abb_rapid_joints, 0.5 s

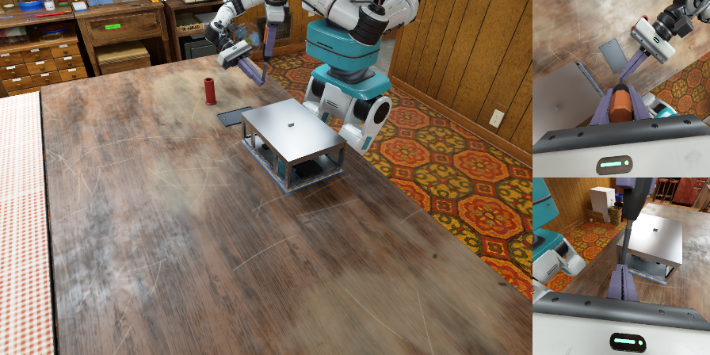R joints 53 50 -65 98 -57 64 -68, 404 -59 912, -20 84 -51, 98 18 -10, 2. L joints 93 21 -72 97 -78 94 47, 409 -7 1053, -6 -27 -96, -53 -81 26, 34. Torso joints 355. Base. Camera 1174 946 1522, -47 -60 -65, -78 62 0
T_ROB_R: MoveAbsJ [53.4,50.3,-65.4,98.4,-56.7,63.8,-68.3], vmax, fine, tool0;
T_ROB_R: g_MoveTo 1.8;
T_ROB_L: MoveAbsJ [93.2,20.9,-71.5,97.5,-77.7,94.3,46.7], vmax, fine, tool0;
T_ROB_L: g_MoveTo 33.8;
Set_torso [355.2];
Set_base [0.0,0.0,0.0];

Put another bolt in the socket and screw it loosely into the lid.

T_ROB_R: MoveAbsJ [53.5,50.2,-65.4,98.3,-56.7,63.8,-68.1], vmax, fine, tool0;
T_ROB_R: g_MoveTo 16.8;
T_ROB_L: MoveAbsJ [93.3,20.9,-71.4,97.4,-77.5,94.4,46.7], vmax, fine, tool0;
T_ROB_L: g_MoveTo 23.8;
